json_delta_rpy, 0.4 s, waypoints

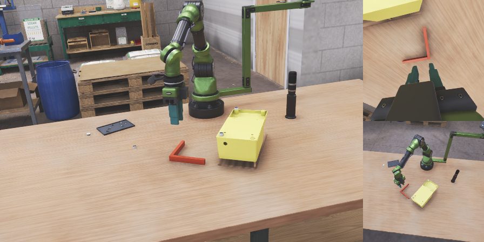R 404 -217 154, 1 0 -100, 84 -54 0, 29. Camera 1510 -410 604, -91 17 -38, 21 97 -7

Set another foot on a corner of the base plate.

{"arm": {"position": {"x": -75.1, "y": -81.0, "z": -30.0}, "rotation": {"roll": -0.2, "pitch": 0.4, "yaw": 4.7}, "grip": 0.34}}
